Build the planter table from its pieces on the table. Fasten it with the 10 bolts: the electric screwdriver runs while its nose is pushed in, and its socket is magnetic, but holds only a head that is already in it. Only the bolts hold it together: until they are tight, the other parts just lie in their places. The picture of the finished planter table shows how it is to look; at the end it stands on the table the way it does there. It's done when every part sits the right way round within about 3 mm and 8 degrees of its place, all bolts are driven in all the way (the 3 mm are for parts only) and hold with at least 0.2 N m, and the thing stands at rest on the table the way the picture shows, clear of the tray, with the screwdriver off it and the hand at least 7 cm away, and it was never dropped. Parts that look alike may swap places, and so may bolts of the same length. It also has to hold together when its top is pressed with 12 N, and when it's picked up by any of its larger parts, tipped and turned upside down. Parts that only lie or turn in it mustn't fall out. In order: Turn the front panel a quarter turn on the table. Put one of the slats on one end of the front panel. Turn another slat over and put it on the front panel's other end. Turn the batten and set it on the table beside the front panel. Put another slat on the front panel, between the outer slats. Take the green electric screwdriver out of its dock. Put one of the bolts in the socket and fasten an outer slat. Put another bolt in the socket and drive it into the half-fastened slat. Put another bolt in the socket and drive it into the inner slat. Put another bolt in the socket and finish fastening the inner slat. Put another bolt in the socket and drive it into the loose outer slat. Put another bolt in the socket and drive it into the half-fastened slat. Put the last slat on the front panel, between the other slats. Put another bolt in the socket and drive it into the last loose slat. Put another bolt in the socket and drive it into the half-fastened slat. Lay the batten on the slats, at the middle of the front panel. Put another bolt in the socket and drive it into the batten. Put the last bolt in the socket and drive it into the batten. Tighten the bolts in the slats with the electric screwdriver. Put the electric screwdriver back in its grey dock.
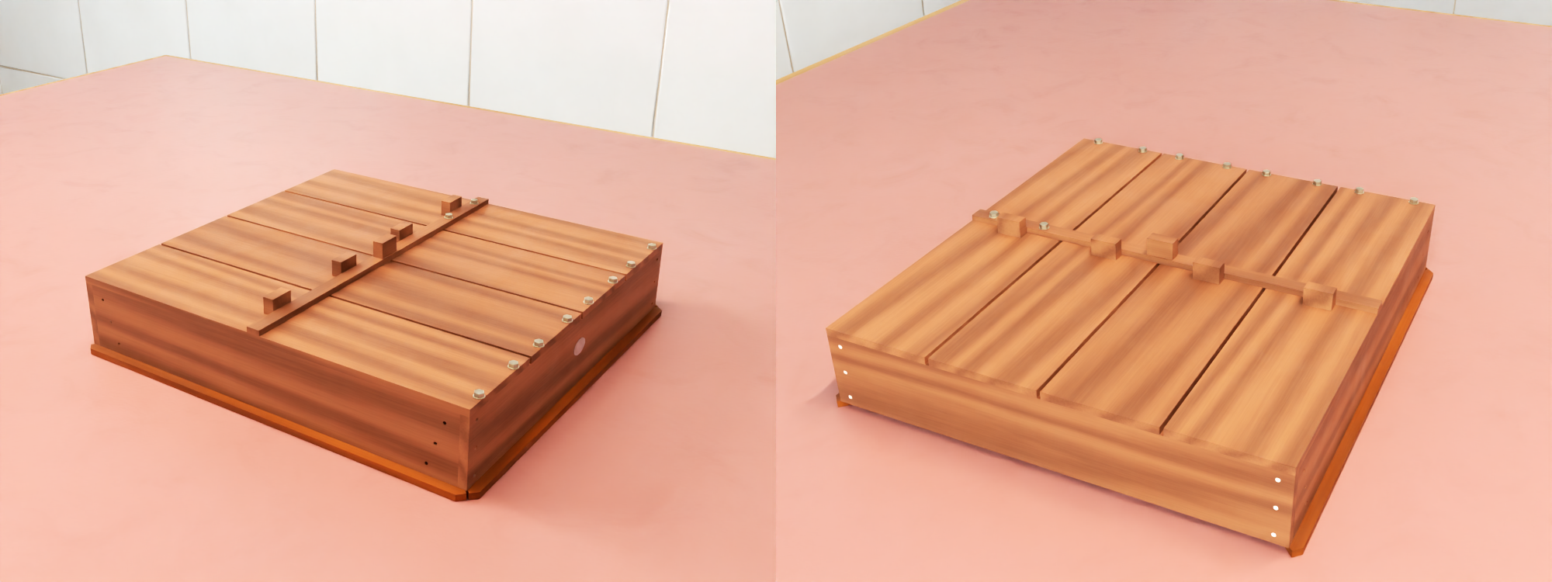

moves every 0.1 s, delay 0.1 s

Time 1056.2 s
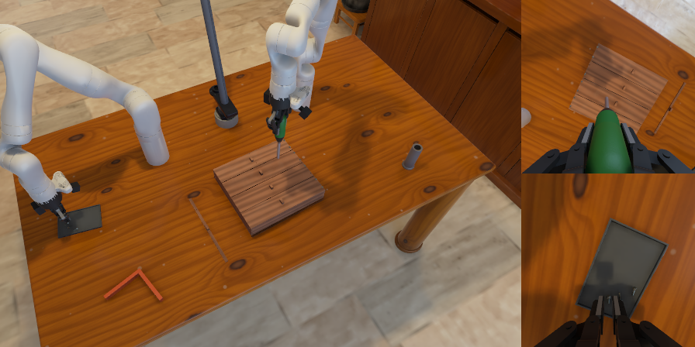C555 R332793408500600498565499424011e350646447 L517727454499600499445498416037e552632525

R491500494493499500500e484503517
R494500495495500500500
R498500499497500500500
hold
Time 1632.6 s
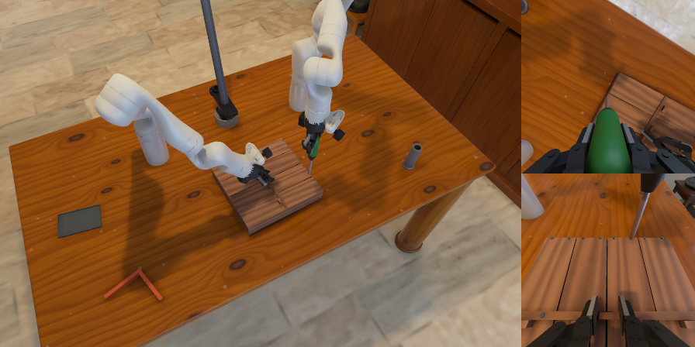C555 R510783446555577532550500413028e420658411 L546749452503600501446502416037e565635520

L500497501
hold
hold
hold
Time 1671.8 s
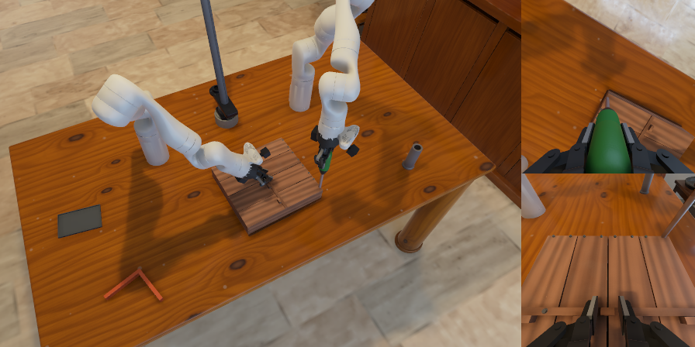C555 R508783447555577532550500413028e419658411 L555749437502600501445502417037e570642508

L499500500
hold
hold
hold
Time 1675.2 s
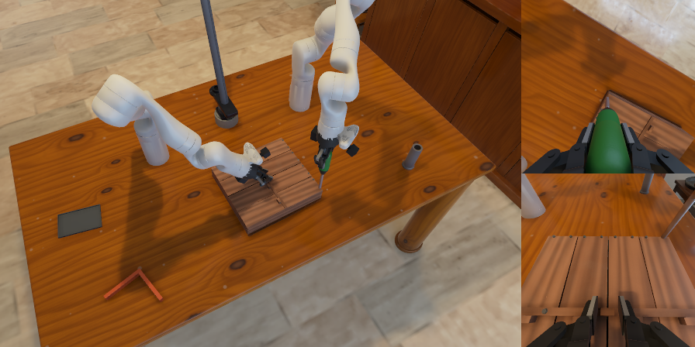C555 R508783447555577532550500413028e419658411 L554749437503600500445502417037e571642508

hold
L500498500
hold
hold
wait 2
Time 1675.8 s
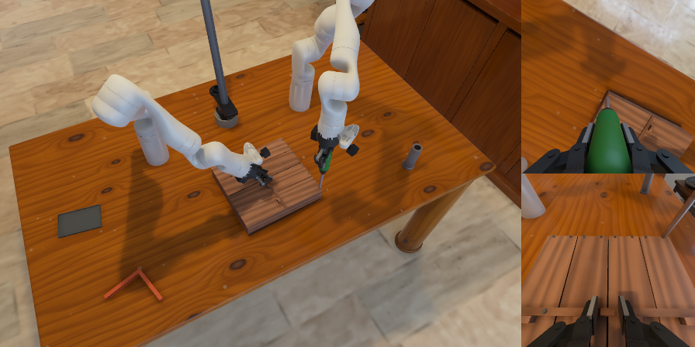C555 R508783447555577532550500413028e419658411 L554749437502600500445501417037e571642509

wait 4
L499500500
L499504500
L499508500
L500505500
L500499500
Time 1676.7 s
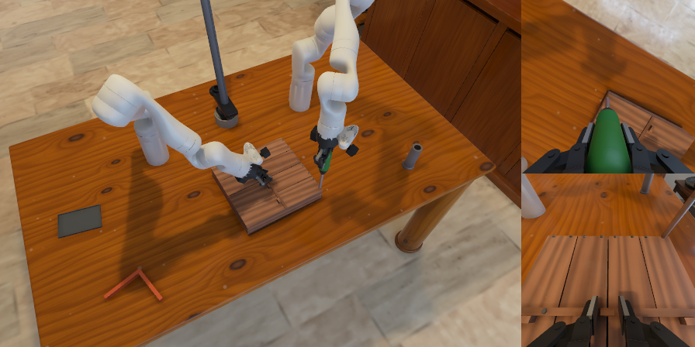C555 R508783447555577532550500413028e419658411 L554750437503600500445502417037e571642508

L500498501
L500498501
hold
hold
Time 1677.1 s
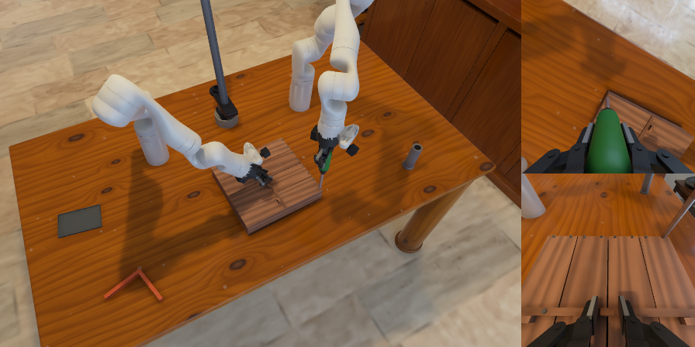C555 R508783447555577532550500413028e419658411 L554749437502600500445501417037e571642509

hold
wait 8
L500504500
L500509499
L500507499
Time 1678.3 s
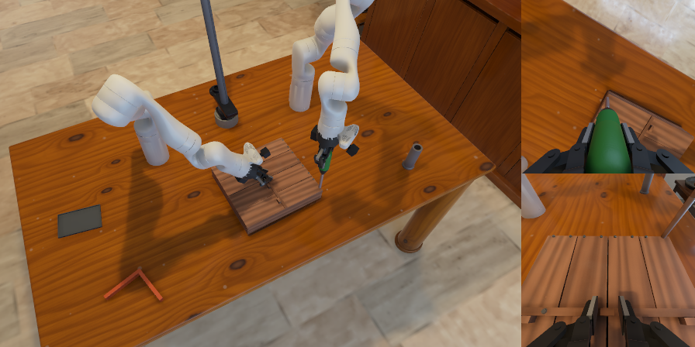C555 R508783447555577532550500413028e419658411 L554749437503600500445502417037e571642509

L500500500
L500498501
L500497501
hold
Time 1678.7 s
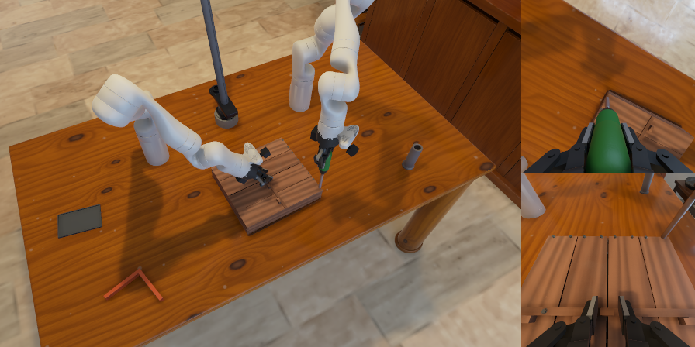C555 R508783447555577532550500413028e419658411 L554749437502600500445501417037e570642508

hold
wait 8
L500501500
L500507500
L500509500
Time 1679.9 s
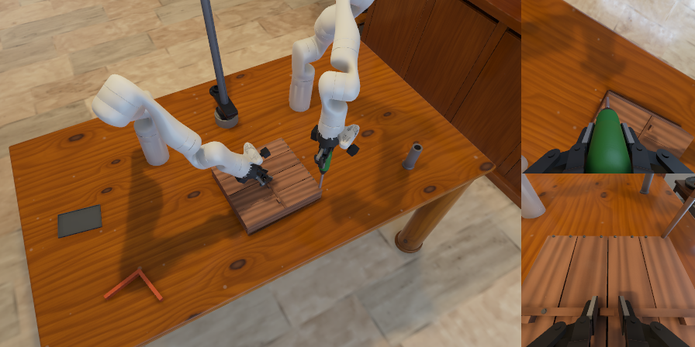C555 R508783447555577532550500413028e419658411 L554749437502600500445501417037e571642509

L500504500
L500499500
L499498500
L500498500
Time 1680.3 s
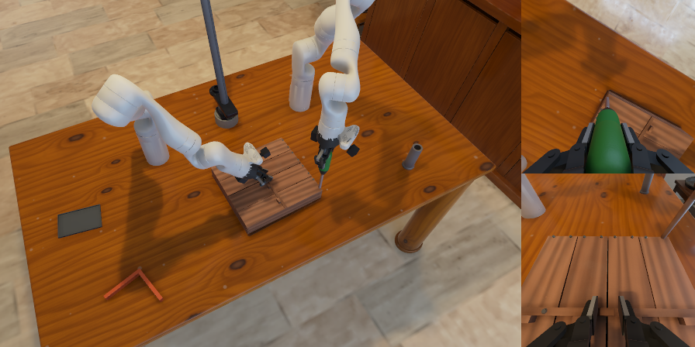C555 R508783447555577532550500413028e419658411 L554749437502600501445502416037e570642508

hold
hold
hold
hold
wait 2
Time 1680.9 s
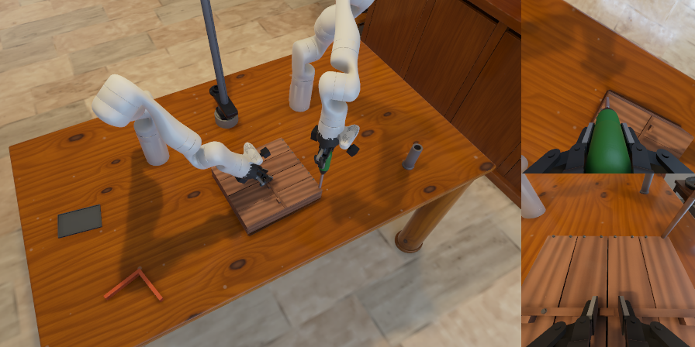C555 R508783447555577532550500413028e419658411 L554749437502600500445502417037e570642508

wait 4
L499500500
L500506499
L500510499
L500507499
L500501500
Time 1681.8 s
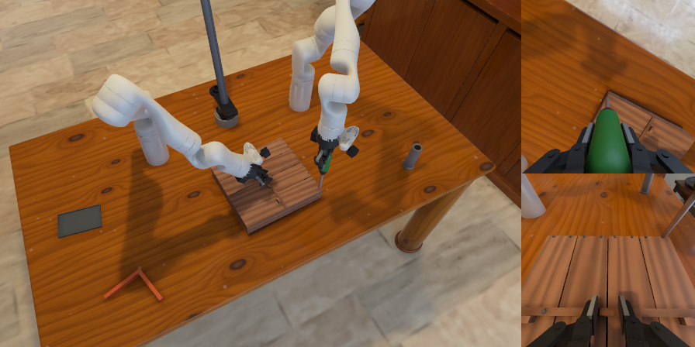C555 R508783447555577532550500413028e419658411 L554750437502600501445502416037e570642508

L500499501
L500498501
hold
hold
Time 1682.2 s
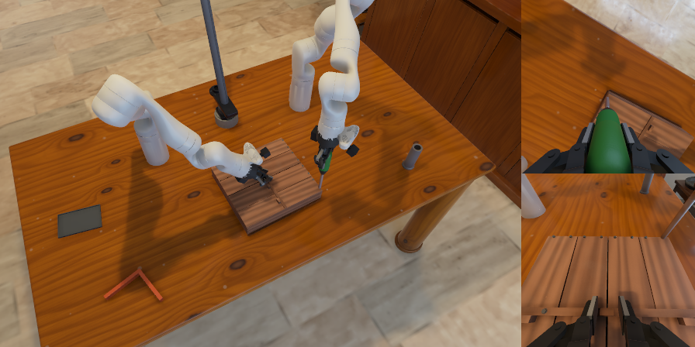C555 R508783447555577532550500413028e419658411 L554749437502600500445501417037e570642508

L500499499
hold
hold
hold
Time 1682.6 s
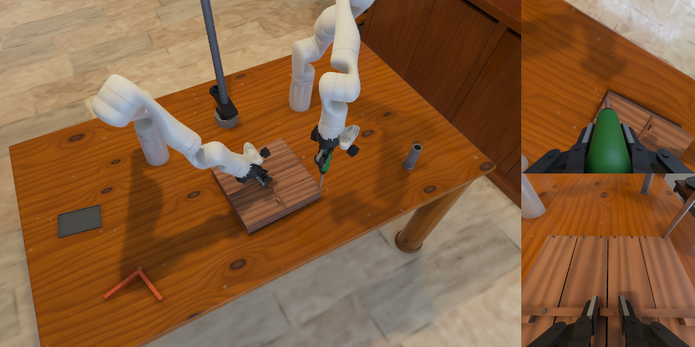C555 R508783447555577532550500413028e419658411 L554749437502600501445502417037e570642508

L500500500
hold
hold
hold
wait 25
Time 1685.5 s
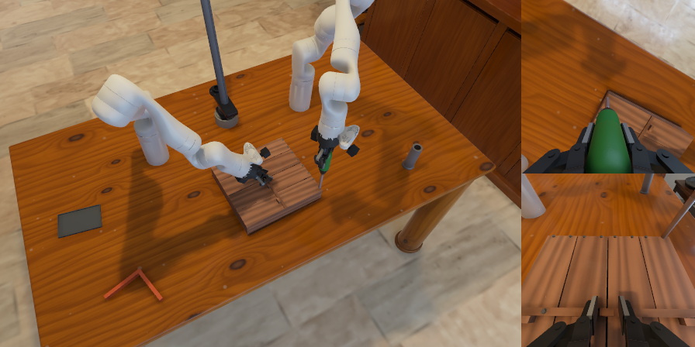C555 R508783447555577532550500413028e419658411 L554749437502600501445502417037e570642508

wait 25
L500504500
L499510500
L499508500
L500501500
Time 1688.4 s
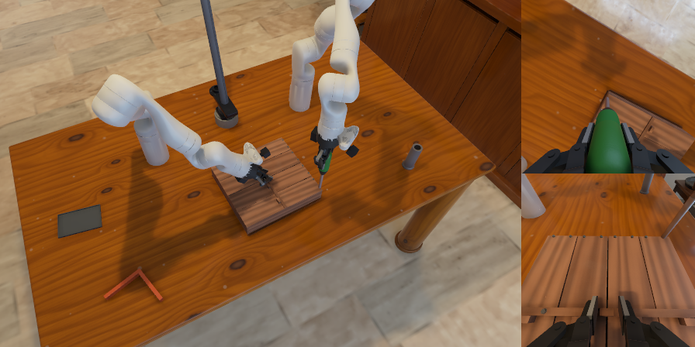C555 R508783447555577532550500413028e419658411 L554750437502600501445502416037e570642508

L500498500
L501497500
L500498500
L500498500
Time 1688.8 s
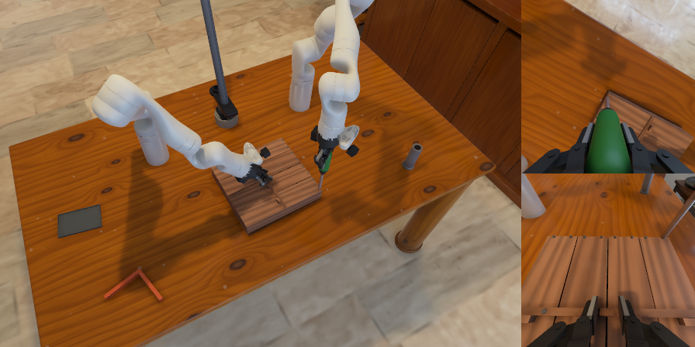C555 R508783447555577532550500413028e419658411 L554749437502600500445501417037e570642508

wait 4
L500499500
hold
hold
hold
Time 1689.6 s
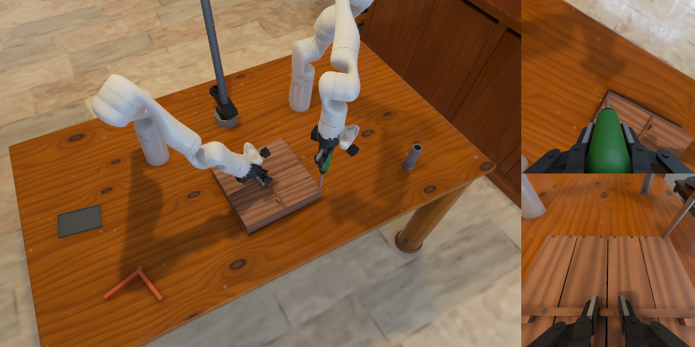C555 R508783447555577532550500413028e419658411 L554749437502600500445501417037e570642508

hold
L500500500e504501500
L500505500
L500510500
L500507500
L500500500
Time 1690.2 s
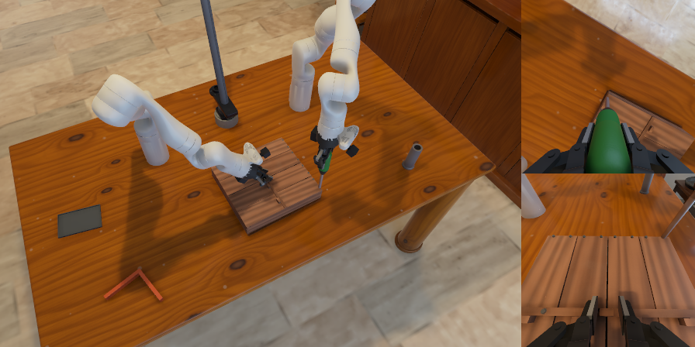C555 R508783447555577532550500413028e419658411 L554750437502600500445502417037e571642508

L500498501
L500497501
hold
L500498500
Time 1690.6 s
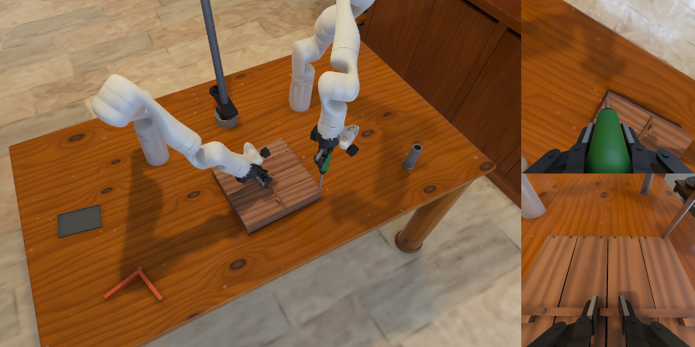C555 R508783447555577532550500413028e419658411 L554749437502600500445501417037e571642509

L500498500
hold
hold
hold
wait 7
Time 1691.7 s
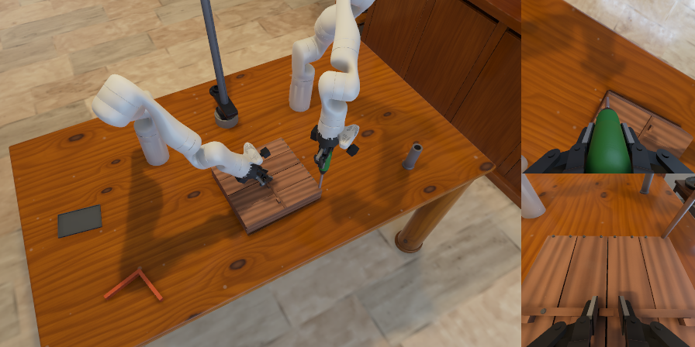C555 R508783447555577532550500413028e419658411 L554749437502600500445501417037e571642509

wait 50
L500498500
L500497500
L500496500
L500492500
L500488501
L496485507
L491487517
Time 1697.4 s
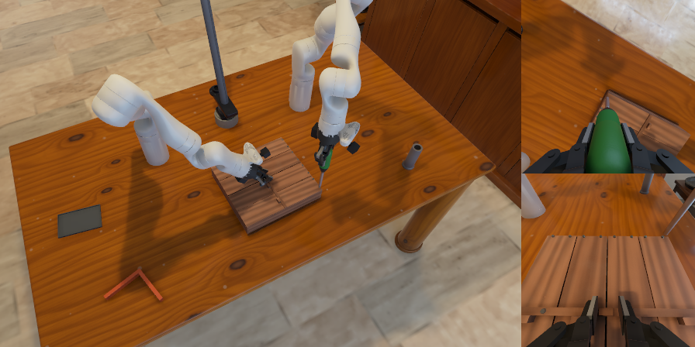C555 R508783447555577532550500413028e419658411 L554745437502600500445501417037e571641510

L483491528
L477495538
L473498544
L472497546
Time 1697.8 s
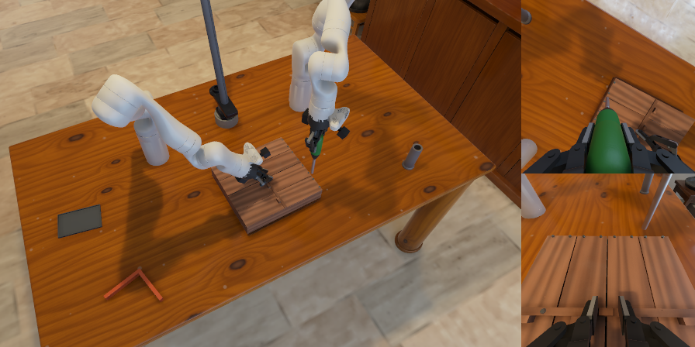C555 R508783447555577532550500413028e419658411 L546743451502600500445501417037e566635520

L472497547
L473497547
L474497546
L473497546
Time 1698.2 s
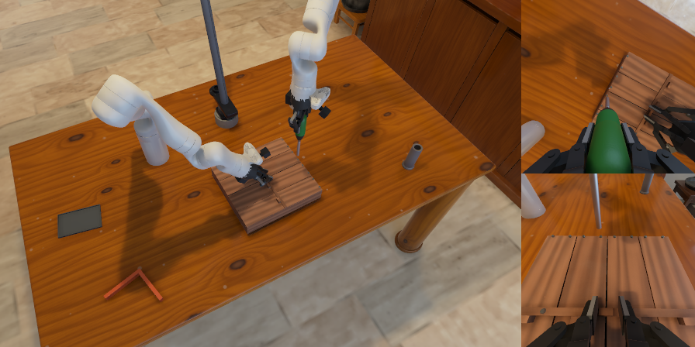C555 R508783447555577532550500413028e419658411 L535742471502600500445501417037e558629537

L473498544
L474500541
L479503533
L486507523
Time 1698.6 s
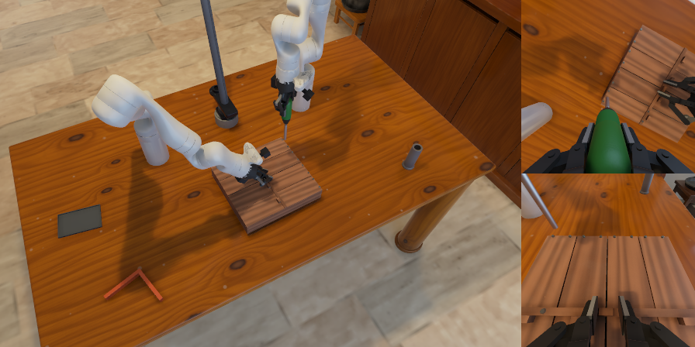C555 R508783447555577532550500413028e419658411 L523742490502600500445501417037e550627553

L493508512
L497506505
hold
L500500500
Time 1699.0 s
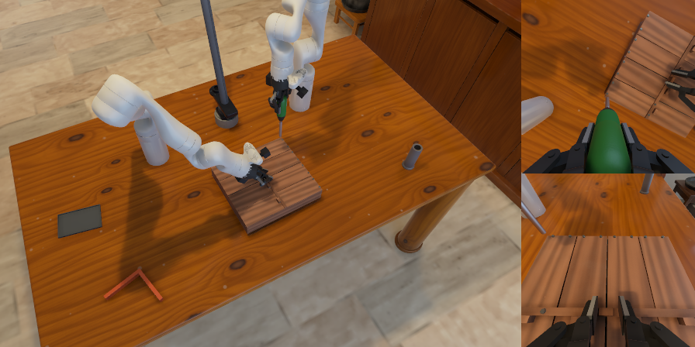C555 R508783447555577532550500413028e419658411 L520745495502600500445501417037e549626556

L500499499
hold
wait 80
L501500499
L503501498
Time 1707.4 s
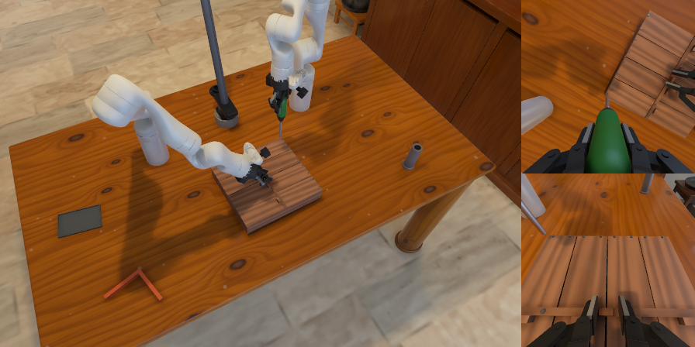C555 R508783447555577532550500413028e419658411 L520745495502600500445501417037e549626556

L505503497
L506504496
L505504497
L502503498
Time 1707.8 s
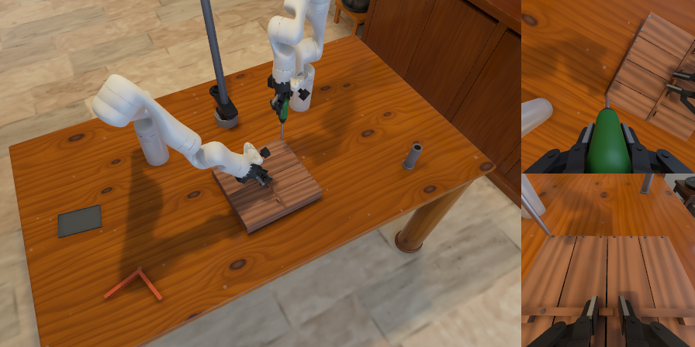C555 R508783447555577532550500413028e419658411 L522747494502600500445501417037e550627554

L501502500
hold
hold
hold
